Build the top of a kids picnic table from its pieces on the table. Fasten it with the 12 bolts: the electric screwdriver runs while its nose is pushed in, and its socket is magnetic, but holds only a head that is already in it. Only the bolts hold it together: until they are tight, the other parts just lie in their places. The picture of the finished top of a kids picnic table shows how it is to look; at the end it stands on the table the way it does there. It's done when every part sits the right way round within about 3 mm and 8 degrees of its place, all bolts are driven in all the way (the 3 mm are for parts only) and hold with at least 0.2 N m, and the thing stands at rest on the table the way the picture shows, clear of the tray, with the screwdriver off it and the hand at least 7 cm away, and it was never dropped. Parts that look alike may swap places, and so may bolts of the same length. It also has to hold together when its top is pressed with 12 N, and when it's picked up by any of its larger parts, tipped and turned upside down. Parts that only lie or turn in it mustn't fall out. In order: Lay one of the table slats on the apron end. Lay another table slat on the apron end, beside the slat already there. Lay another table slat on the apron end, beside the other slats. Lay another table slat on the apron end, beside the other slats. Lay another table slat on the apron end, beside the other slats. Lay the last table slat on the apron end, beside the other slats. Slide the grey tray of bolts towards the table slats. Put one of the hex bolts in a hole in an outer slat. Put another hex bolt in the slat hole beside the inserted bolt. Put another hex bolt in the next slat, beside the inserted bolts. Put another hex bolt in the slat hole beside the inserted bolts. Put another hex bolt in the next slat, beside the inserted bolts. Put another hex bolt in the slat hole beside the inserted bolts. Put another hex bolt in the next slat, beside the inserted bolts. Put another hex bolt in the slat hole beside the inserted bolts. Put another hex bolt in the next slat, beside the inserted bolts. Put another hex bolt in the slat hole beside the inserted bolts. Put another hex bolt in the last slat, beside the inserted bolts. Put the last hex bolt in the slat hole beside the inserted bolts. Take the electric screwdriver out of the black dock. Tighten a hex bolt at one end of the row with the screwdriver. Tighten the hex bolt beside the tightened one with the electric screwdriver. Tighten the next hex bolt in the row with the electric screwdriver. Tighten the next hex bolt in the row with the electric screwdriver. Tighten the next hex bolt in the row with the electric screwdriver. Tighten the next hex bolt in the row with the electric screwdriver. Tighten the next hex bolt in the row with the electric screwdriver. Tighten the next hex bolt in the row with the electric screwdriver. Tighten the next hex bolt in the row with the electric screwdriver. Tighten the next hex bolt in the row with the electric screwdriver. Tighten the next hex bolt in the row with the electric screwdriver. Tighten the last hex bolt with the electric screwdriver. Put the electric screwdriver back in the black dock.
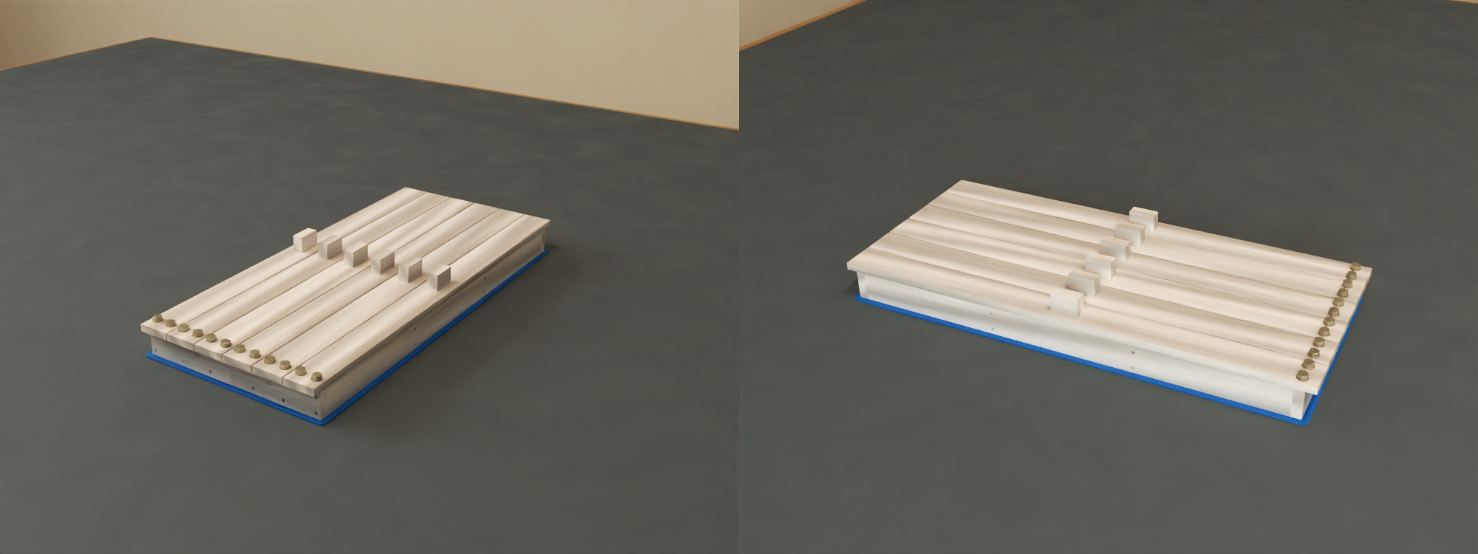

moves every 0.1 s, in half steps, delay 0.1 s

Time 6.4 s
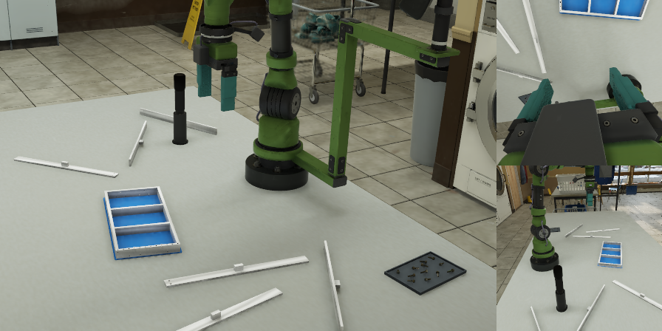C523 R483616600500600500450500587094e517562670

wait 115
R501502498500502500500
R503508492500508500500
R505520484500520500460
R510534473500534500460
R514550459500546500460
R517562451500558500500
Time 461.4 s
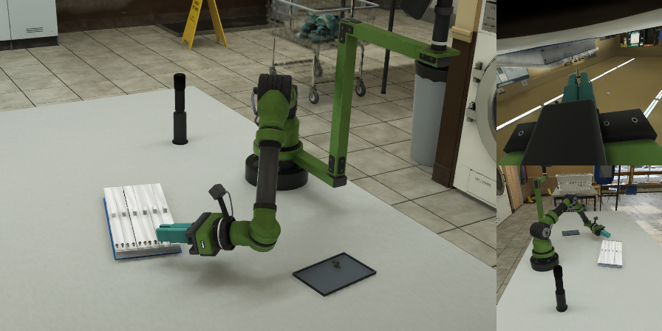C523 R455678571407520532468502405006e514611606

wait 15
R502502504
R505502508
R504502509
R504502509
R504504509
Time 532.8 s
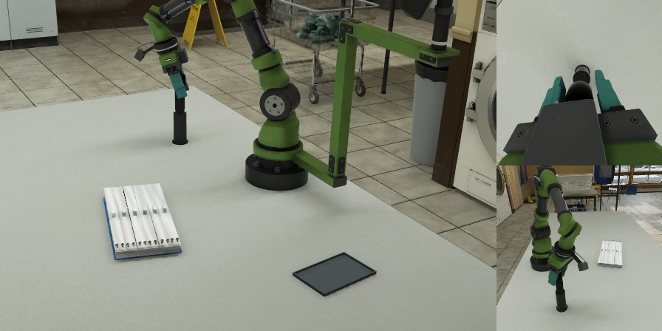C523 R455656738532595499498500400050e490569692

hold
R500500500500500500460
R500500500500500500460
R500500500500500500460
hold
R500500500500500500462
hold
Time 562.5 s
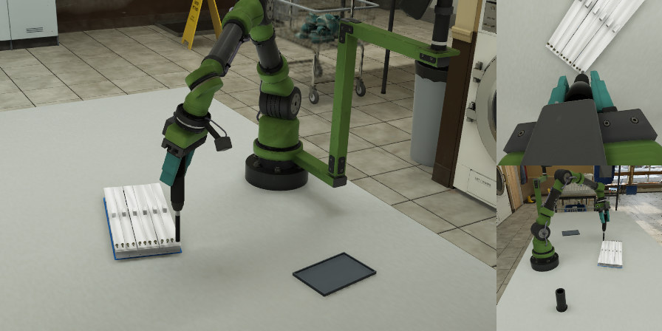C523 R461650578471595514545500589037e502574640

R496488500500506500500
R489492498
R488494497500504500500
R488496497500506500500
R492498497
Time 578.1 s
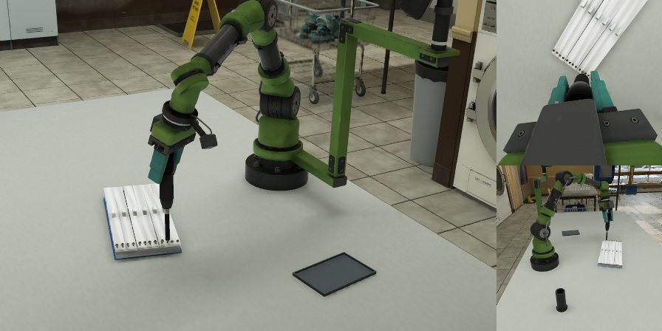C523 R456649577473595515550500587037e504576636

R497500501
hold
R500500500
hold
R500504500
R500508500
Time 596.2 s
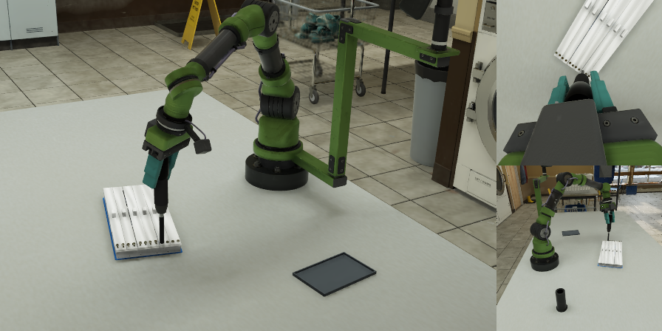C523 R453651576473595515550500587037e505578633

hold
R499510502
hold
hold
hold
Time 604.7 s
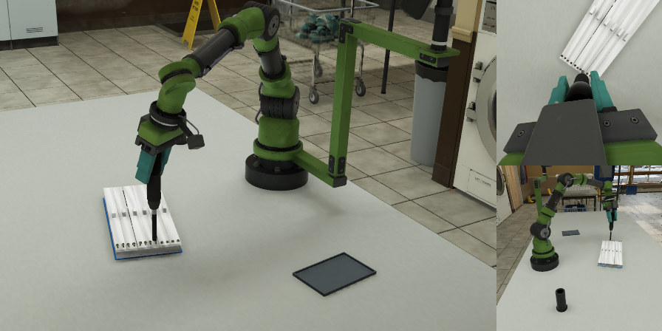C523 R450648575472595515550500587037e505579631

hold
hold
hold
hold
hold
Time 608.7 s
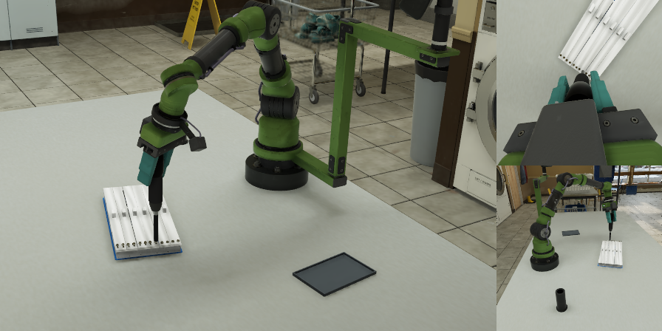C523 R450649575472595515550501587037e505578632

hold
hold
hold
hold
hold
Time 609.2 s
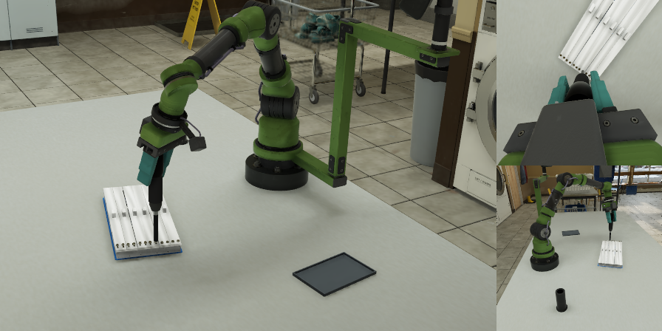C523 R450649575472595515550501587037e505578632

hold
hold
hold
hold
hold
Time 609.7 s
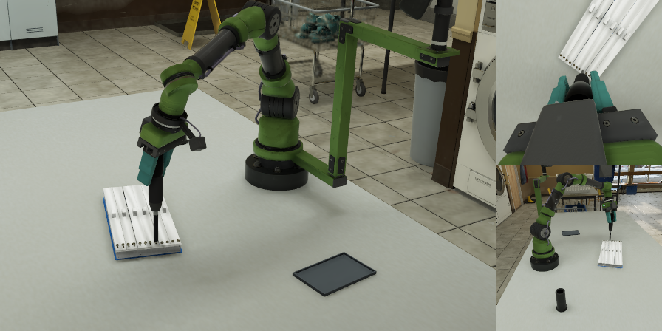C523 R450649575472595515550501587037e505578632

hold
hold
hold
hold
hold
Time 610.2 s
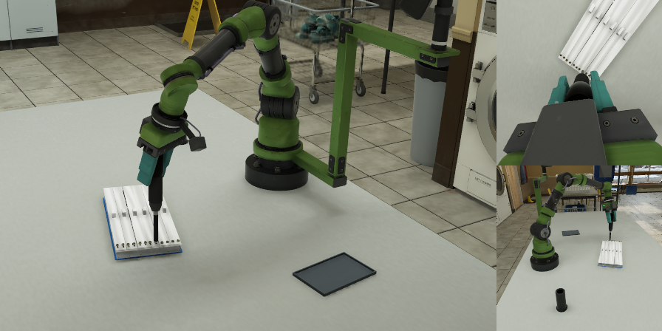C523 R450649575472595515550501587037e505578632

hold
hold
hold
hold
R500504500
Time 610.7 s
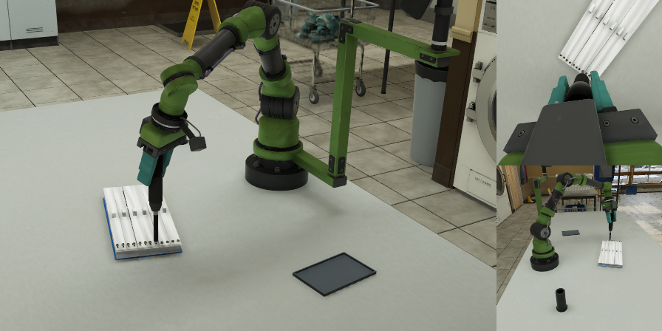C523 R450649575472595515550501587037e505578632

R498498499
R498496499
R502500501
hold
R503500502
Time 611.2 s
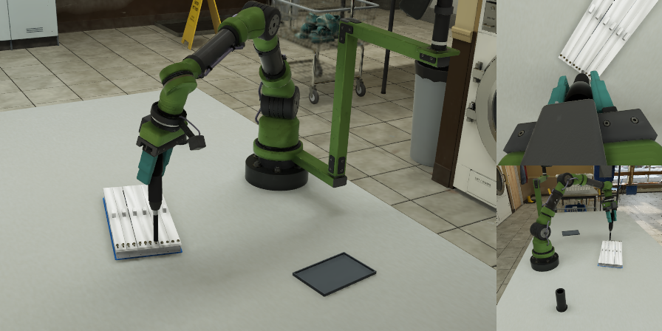C523 R450649575473595515550500587037e505579632

hold
R501500503
hold
R500500500
R500502500
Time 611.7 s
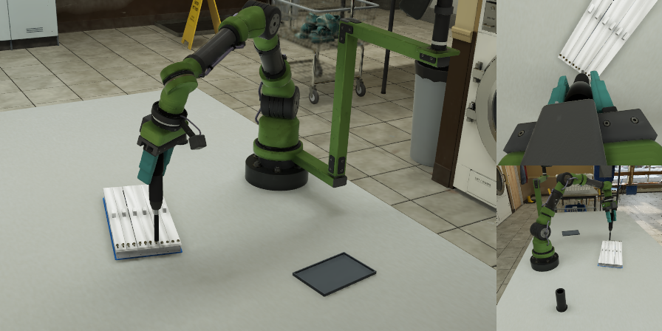C523 R450649575473595515550500587037e505578632

R500506500
R502508501
R502510501
R501510503
R501510503
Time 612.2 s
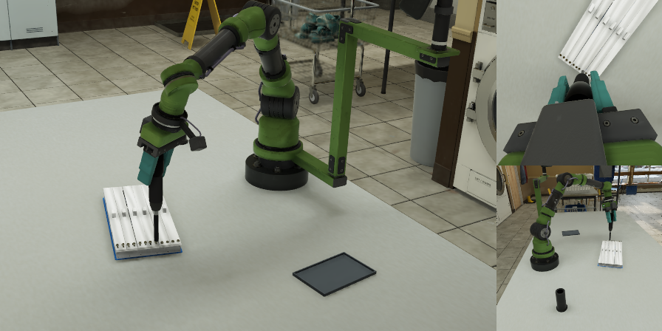C523 R450649575472595515550501587036e505578632

hold
hold
hold
hold
hold
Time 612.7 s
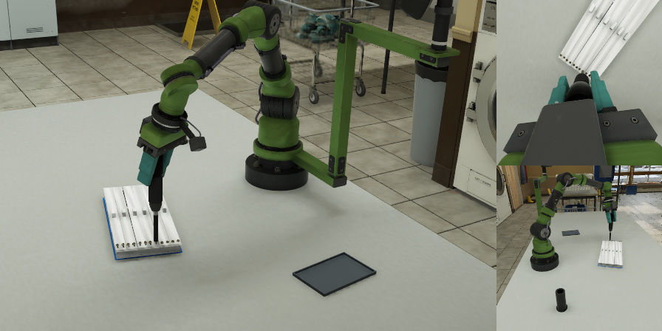C523 R450649575472595515550501587036e505578632

hold
hold
hold
hold
hold
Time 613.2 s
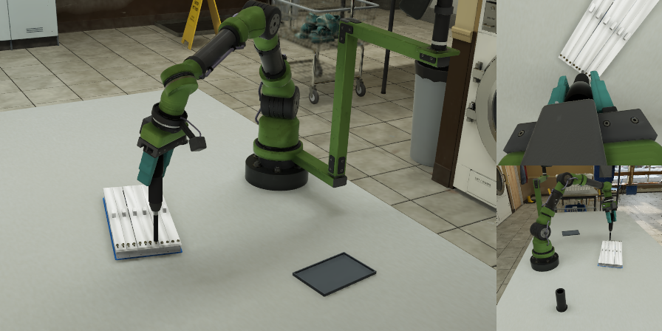C523 R450649575472595515550501587036e505578632

hold
hold
hold
hold
hold
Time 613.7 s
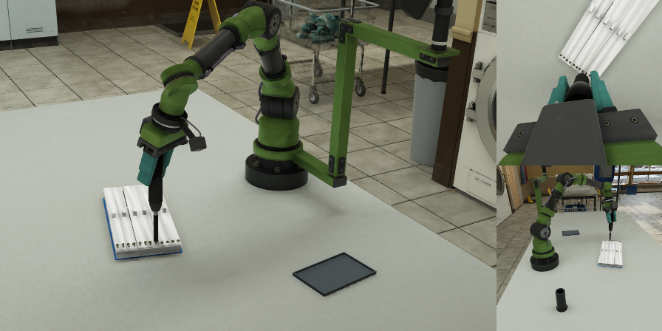C523 R450649575472595515550501587036e505578632

hold
hold
hold
hold
R502506501
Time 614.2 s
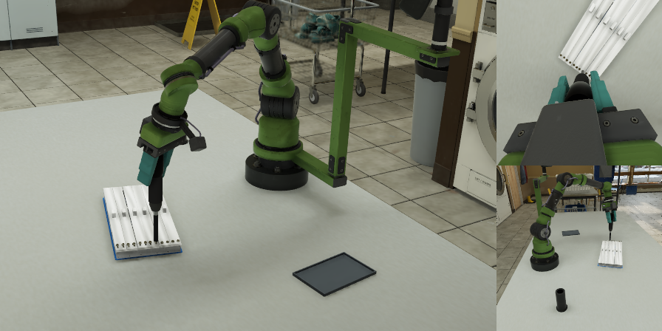C523 R450649575472595515550501587036e505578632

R500500500
R498498499
R500500500
R503500502
hold
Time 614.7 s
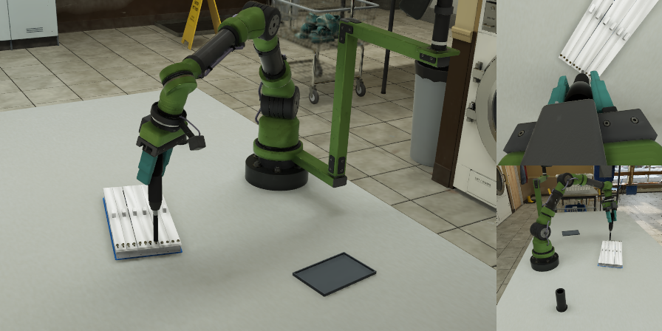C523 R450649575472595515550501587036e505579632

R502500504
R502500504
hold
hold
R502502501
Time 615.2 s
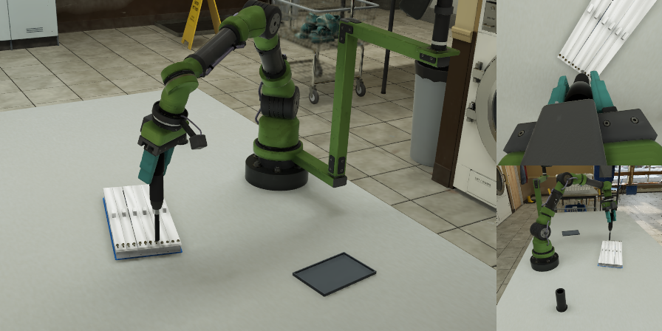C523 R451649575473595515550500587036e505578632

hold
hold
hold
hold
hold
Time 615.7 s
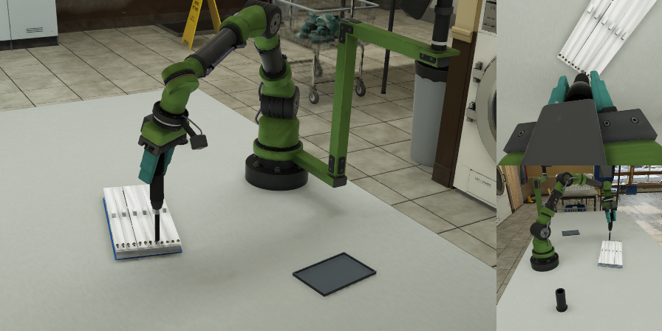C523 R451649575472595515550500587036e506578632

hold
R498500499
R498498499
R497496498
R497496498
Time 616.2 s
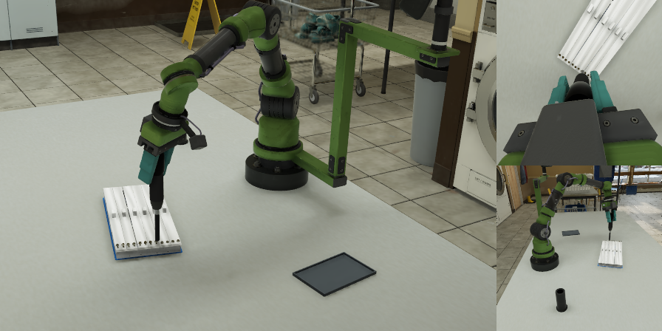C523 R451649575473595516550500587036e505578632

hold
R498498499
R501500498
R501502498
R502504501
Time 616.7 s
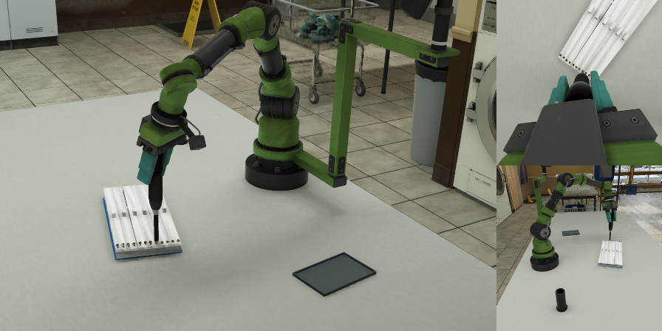C523 R450649575473595516550500587036e505579632

R502508501
R503510502
R503510502
R503510502
hold
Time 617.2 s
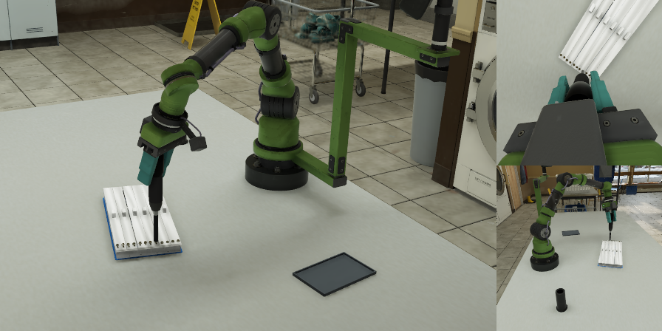C523 R450649575472595515550501587036e505578632

R502510501
hold
hold
hold
hold
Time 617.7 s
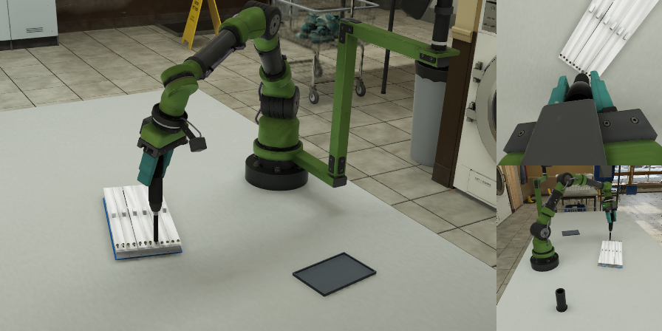C523 R450649575472595515550501587036e505579632

hold
hold
hold
hold
hold
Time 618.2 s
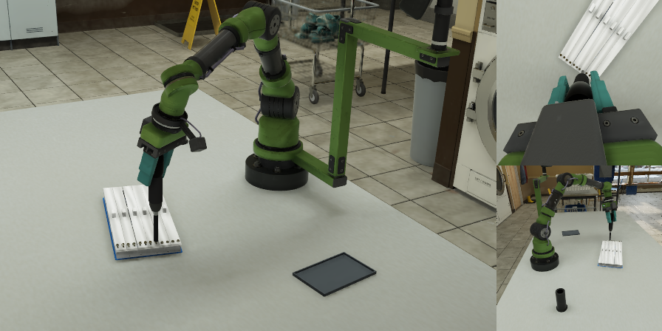C523 R450649575472595515550501587036e505579632

hold
hold
hold
hold
hold
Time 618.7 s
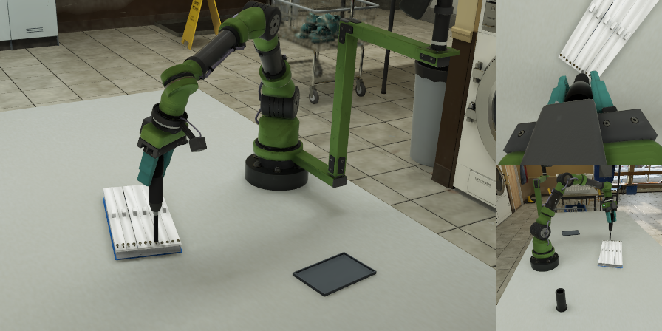C523 R450649575472595515550501587036e505579632

hold
hold
hold
hold
R502504501
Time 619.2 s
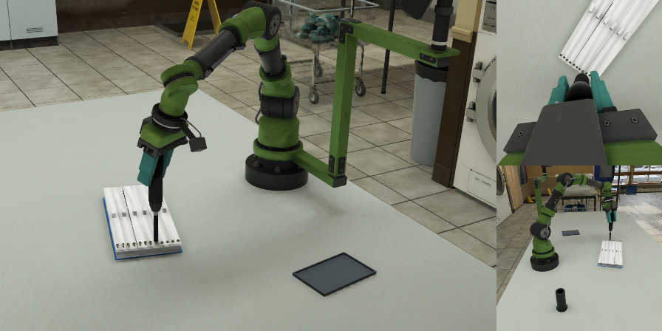C523 R450649575472595515550501587036e505579632

R500498500
R500498500
hold
R502502504
hold
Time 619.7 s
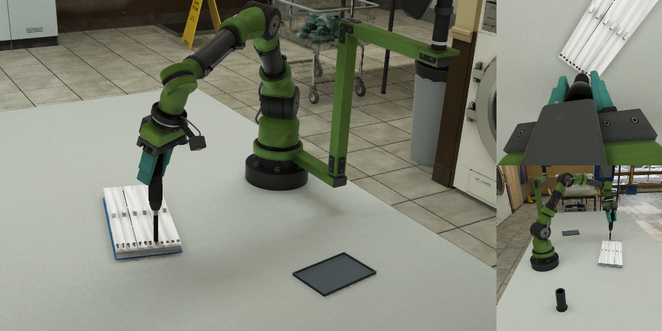C523 R450649575472595515550500587036e505579632

R502502504
R504502505
hold
R501502503
R501502503
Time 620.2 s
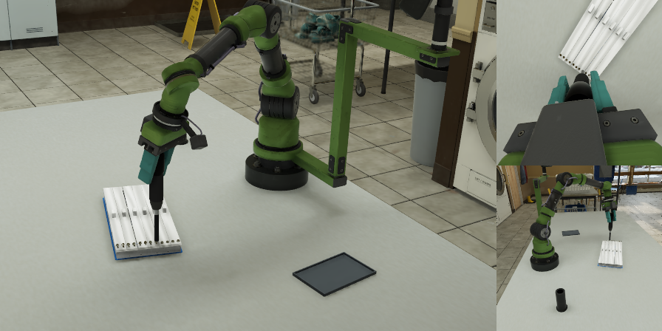C523 R451649575472595515550501587036e506578633

hold
hold
hold
hold
hold
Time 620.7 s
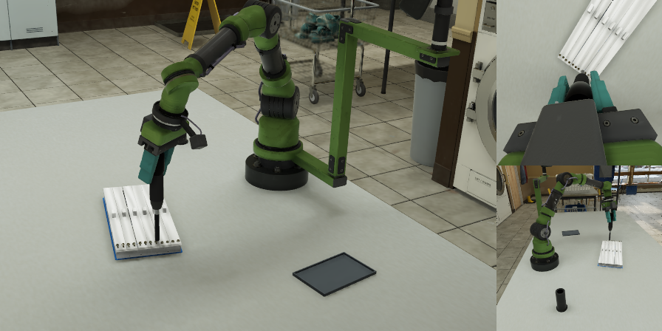C523 R451649576473595515550501587036e505578633

R500500500
R498498499
R497498498
R497498498
R498498496
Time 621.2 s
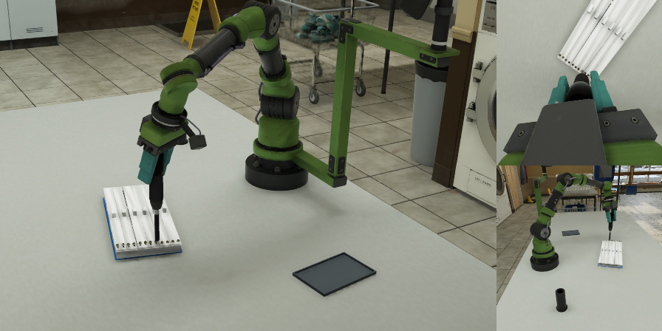C523 R451649575473595516550500587036e505579632

hold
R500498500
R500500500
R502504501
R502506501
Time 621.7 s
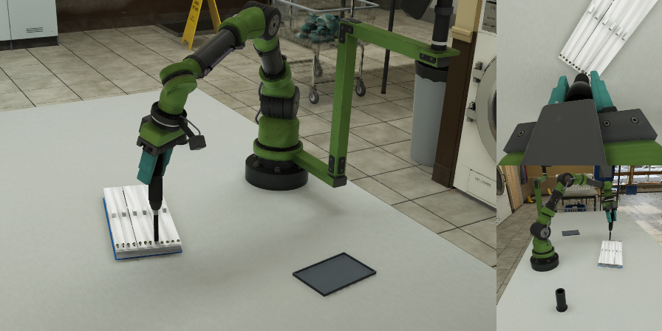C523 R450649575473595516550500587036e505579632

R503508502
R503510502
R503510502
R503510502
R503510502
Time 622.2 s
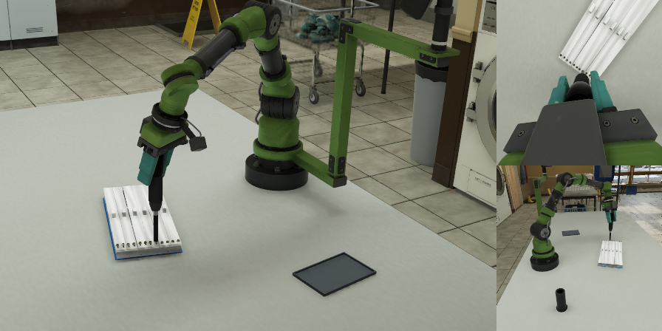C523 R450649575472595515550501587036e505578632

hold
hold
hold
hold
hold
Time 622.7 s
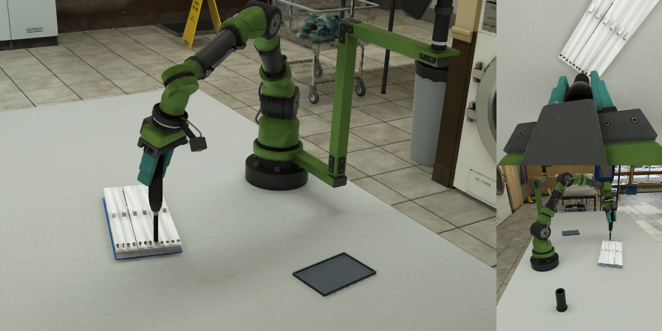C523 R450649575472595515550501587036e505578632

hold
hold
hold
hold
hold
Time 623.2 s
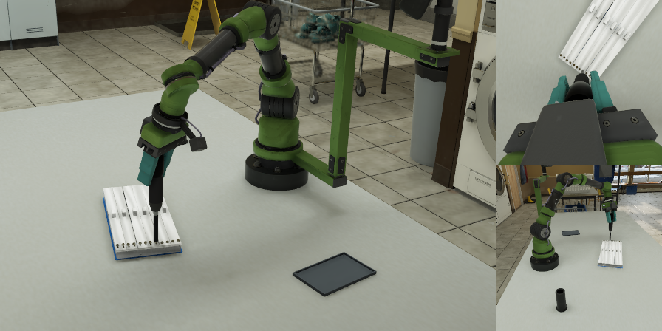C523 R450649575472595515550501587036e505578632

hold
hold
hold
hold
hold
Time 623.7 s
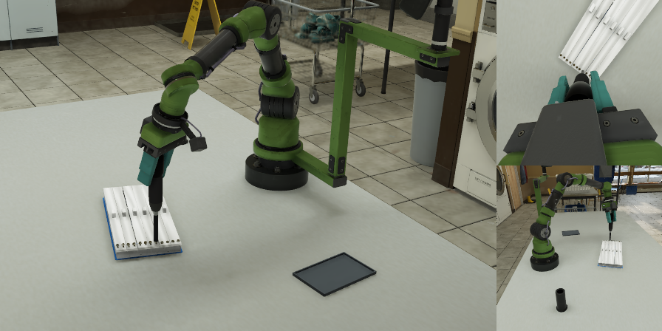C523 R450649575472595515550501587036e505578632

hold
hold
hold
hold
R502508501
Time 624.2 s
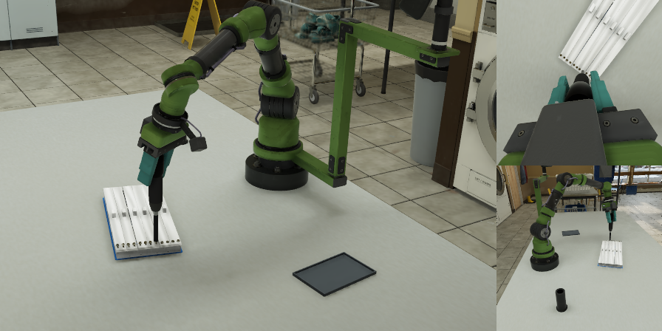C523 R450649575472595515550501587036e505578632

R500502500
R498496499
hold
R502500504
hold
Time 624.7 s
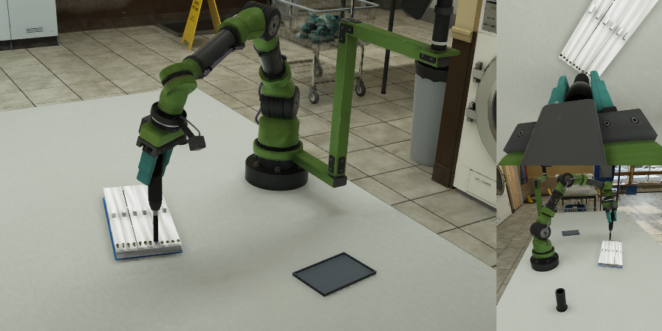C523 R450649575473595515550500587036e505579631

R502502504
R502502504
R504502505
hold
hold
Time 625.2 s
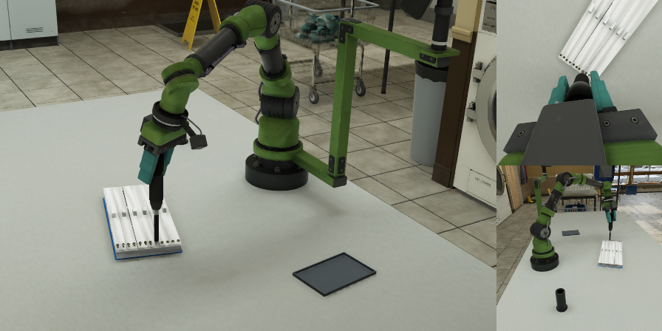C523 R451649575472595514550501587036e506578633

hold
hold
hold
hold
hold
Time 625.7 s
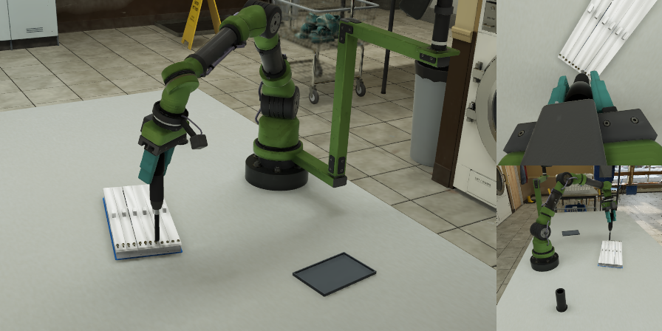C523 R451649575472595515550501587036e506578633

R500502500
R500500500
R498498499
R497498498
R495498497
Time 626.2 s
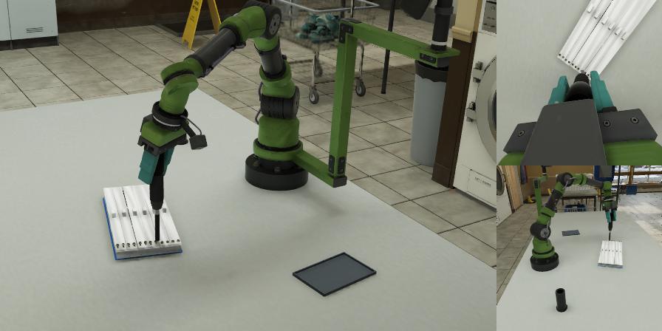C523 R451649575473595516550500587036e505578632

hold
hold
R500500500
R502502501
R502504501
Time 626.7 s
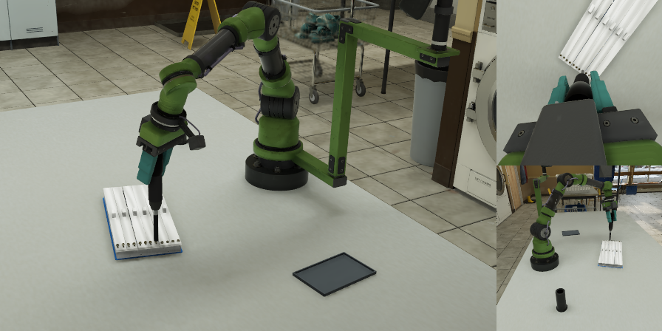C523 R450649575473595516550500587036e505579632

R503508502
R502510504
R502510504
R502510504
hold
